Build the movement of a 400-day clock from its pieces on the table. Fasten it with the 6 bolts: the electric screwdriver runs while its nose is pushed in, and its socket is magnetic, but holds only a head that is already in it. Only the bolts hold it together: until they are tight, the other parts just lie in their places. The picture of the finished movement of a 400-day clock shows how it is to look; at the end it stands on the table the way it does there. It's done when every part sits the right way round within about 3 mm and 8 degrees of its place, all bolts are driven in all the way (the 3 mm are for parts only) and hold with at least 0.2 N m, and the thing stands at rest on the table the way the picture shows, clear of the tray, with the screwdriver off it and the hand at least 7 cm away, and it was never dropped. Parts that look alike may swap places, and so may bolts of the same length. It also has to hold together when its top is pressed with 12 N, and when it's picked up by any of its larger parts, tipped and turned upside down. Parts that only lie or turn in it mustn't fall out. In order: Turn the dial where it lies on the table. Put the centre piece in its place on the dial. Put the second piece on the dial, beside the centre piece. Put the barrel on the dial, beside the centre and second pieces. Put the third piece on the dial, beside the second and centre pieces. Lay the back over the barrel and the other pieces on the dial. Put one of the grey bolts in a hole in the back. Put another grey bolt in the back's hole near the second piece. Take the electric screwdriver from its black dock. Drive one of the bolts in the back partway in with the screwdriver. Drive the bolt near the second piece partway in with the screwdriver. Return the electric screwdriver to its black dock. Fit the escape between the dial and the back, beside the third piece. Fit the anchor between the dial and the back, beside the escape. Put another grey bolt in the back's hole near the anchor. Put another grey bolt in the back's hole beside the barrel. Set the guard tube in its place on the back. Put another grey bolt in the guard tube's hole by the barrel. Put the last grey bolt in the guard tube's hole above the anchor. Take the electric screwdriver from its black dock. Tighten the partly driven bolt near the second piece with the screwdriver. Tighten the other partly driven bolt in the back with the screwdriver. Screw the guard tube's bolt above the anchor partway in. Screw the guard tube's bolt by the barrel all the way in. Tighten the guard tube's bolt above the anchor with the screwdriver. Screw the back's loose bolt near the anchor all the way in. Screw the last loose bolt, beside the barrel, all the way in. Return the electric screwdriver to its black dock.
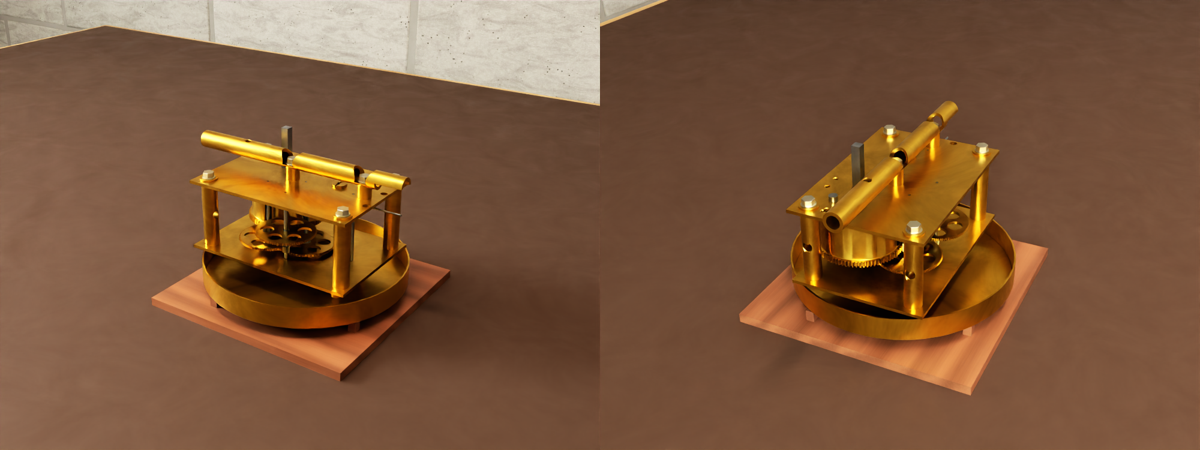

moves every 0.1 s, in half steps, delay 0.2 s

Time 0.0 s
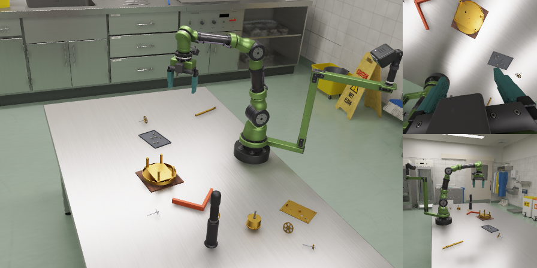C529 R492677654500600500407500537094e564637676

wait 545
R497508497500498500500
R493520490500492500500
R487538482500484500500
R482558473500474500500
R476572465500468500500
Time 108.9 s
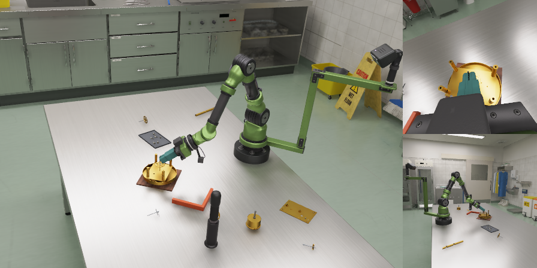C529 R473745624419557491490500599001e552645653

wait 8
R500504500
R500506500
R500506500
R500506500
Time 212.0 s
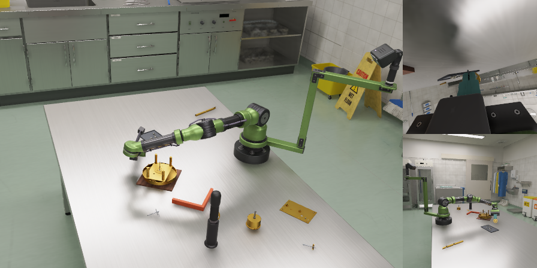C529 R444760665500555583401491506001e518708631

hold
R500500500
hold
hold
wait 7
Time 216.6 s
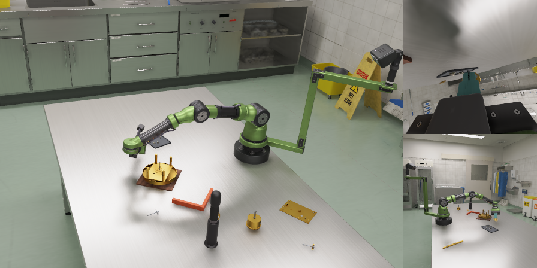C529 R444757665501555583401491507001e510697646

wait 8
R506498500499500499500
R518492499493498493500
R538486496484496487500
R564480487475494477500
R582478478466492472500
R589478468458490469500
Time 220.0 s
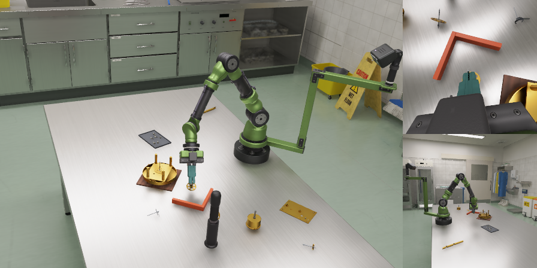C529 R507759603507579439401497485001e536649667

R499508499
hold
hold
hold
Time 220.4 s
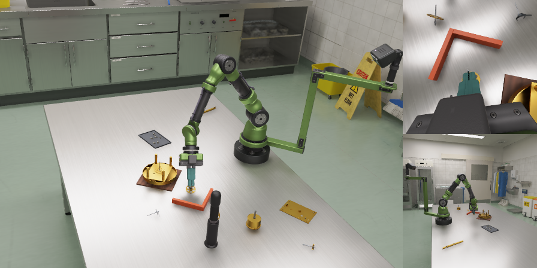C529 R506762603506579439401496485001e534651667

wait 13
R500504500500500500514
R500504500500500500510
hold
hold
hold
hold
hold
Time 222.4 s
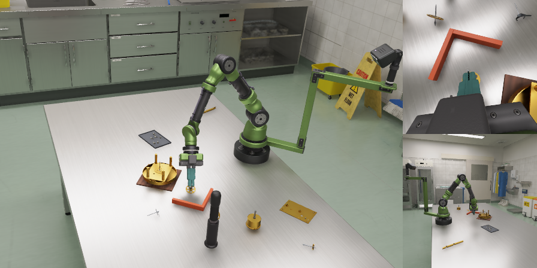C529 R506762603506579439401496485001e534651667

hold
hold
hold
hold
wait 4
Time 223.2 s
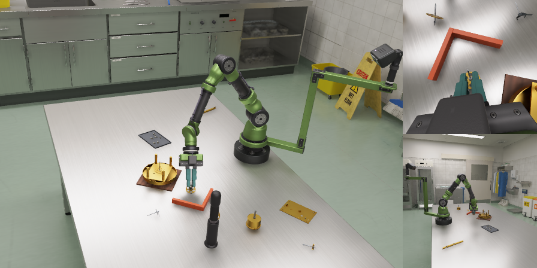C529 R506762603506579439401496485011e533651667

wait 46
R500498500
R500490506
R500482514
R497476520
R497472520501500499500
R499470518508502500500
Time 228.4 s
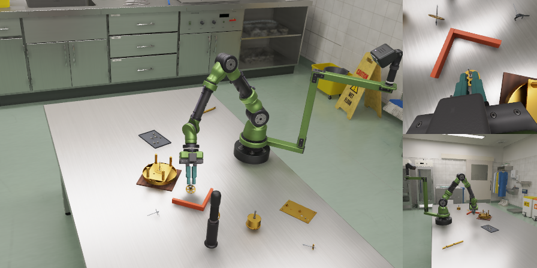C529 R506759605506579439401496485011e535650668

R500468514518504501500
R504472501533508502500
R507478490544512504500
R506482483548516509500
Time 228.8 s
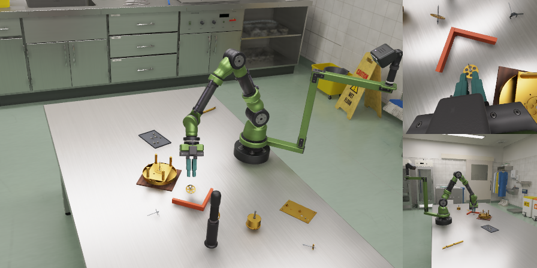C529 R506753609504585447401497487011e543645668

R503482480549518510500
R503492480545516509500
R503506483537514509500
R500520489524510507500
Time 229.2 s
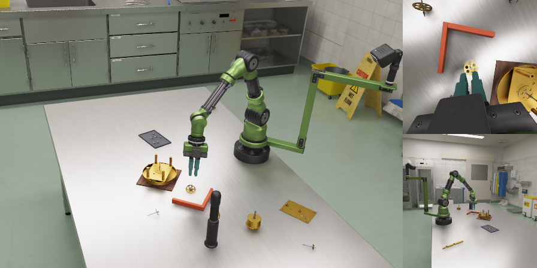C529 R507748605495598480400494497011e555643658

R499528493
R499522496
R501510499
hold
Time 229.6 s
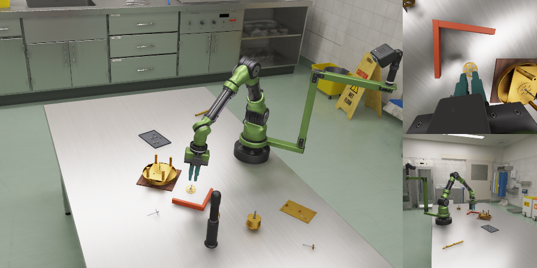C529 R507753602490599494400490502011e556646648

hold
R500500500
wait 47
R499494499503500500500
R500486497506500500500
R500480494516500499500
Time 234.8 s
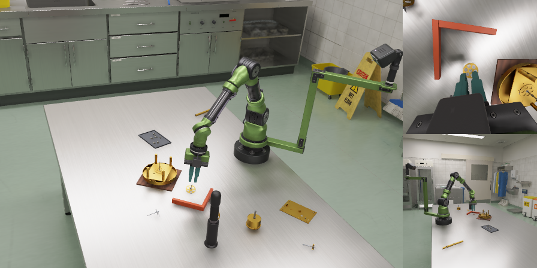C529 R507753602490599494400491501011e556647647

R497478492528502500500
R499490490534504500500
R499506490537504500500
R499518493531502500500
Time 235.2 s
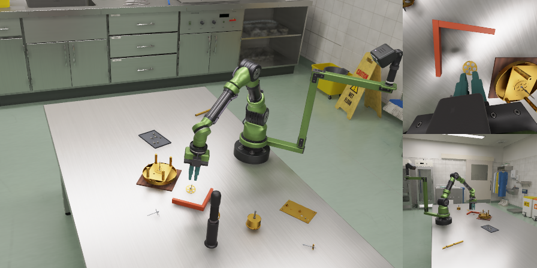C529 R507750601491599506400491501011e557648644

R499522496520500500500
R499518499
R500508500503500500500
hold
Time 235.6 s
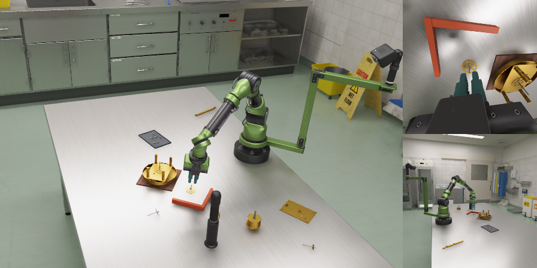C529 R507752599491596528400490501011e556656633

hold
hold
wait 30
R499506501
R499518504
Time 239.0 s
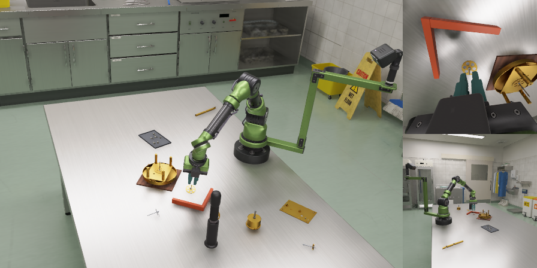C529 R507753599491595529400490500011e556657632

R499526510
R499528513
R500526511499502499500
R500518506
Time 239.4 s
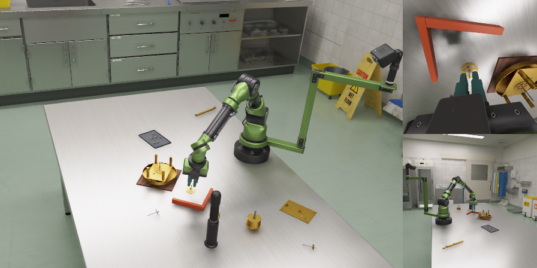C529 R507757601491595529400491500011e555658631

R500512503500500500500
hold
hold
hold
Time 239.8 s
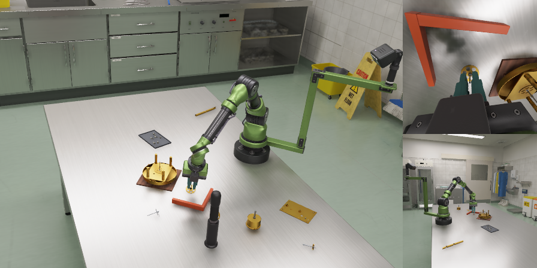C529 R507761602492595529400491501011e554659631

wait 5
R499500501500500500489
hold
hold
hold
hold
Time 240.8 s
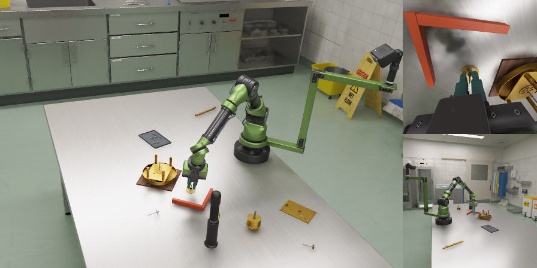C529 R507761602492595529400491501011e554659631

hold
hold
hold
hold
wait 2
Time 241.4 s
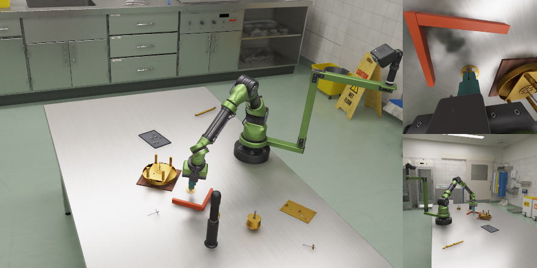C529 R507761602492595529400491501001e554659631

hold
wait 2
R501496501
R501490501
R500480500
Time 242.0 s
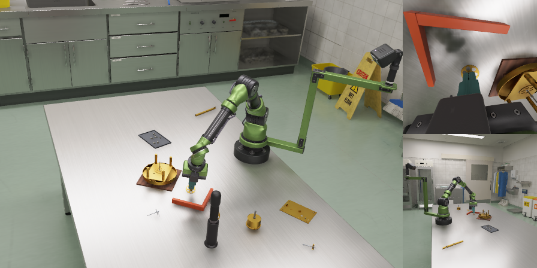C529 R507761602492595529400491501001e554659631

R499472499
R499472499
R500478500
R499488499
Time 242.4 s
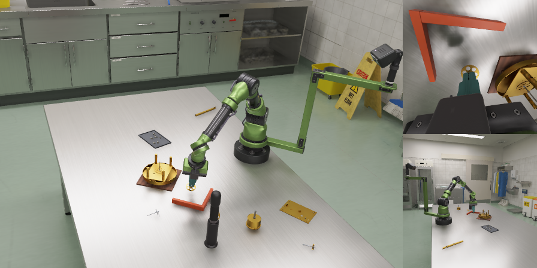C529 R507757602491595529400491501001e555657632

hold
R499500501
hold
hold
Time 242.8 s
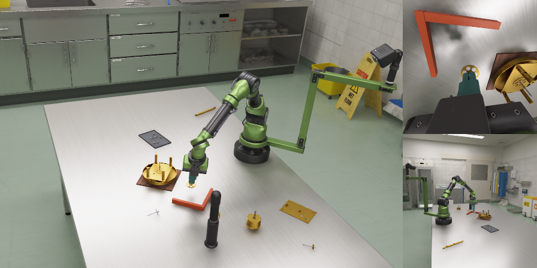C529 R506754602492595529400491501001e555656633

hold
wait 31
R497492500
R493478501499498499500
R479460507493496496500
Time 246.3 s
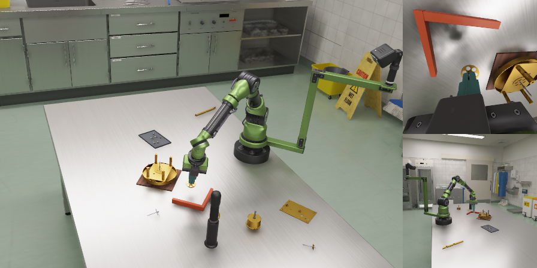C529 R506754602492595529400491501001e555656633

R465444515489494494500
R450436524484492493500
R439438527482492490500
R432450528479490490500
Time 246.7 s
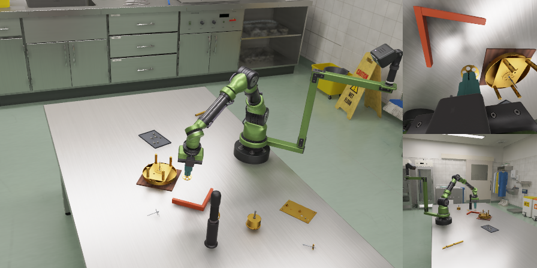C529 R501744605494597522400494498001e554653638

R431464529476488493500
R429482531475486494500
R431500532475486494500
R443526531480490497500
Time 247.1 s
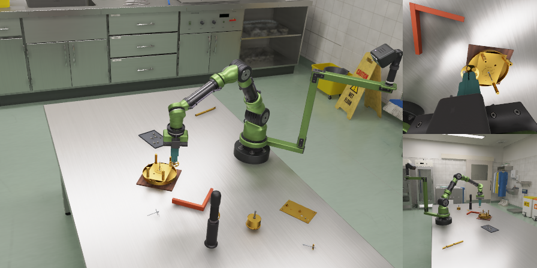C529 R486734611499600505400500490001e548650648

R462552524486494500500
R482560513492496500500
R496548504e487514490
R501528501500500500500
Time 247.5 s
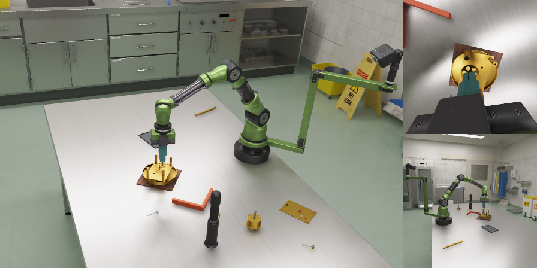C529 R475742617502600492401500483001e539652652

hold
R500502500
hold
hold
